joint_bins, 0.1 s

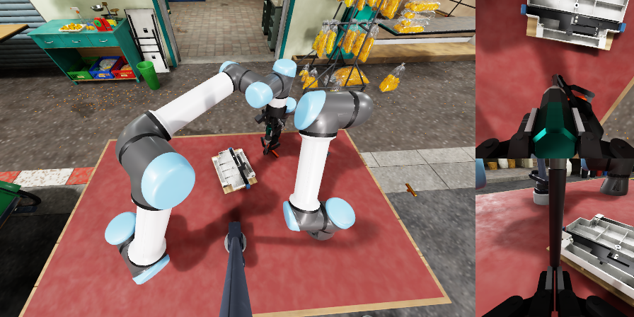R joints -3 34 94 60 65 10, 458 -208 104, -81 47 -35, 50 87 1, 1. L joints 48 32 55 85 90 -14, 439 -194 304, -2 1 -100, 88 47 -1, 33. Camera -89 -5 852, 56 -4 -83, -6 -100 0

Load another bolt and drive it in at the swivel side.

128 128 128 128 128 128 46 128 128 127 127 128 128 1
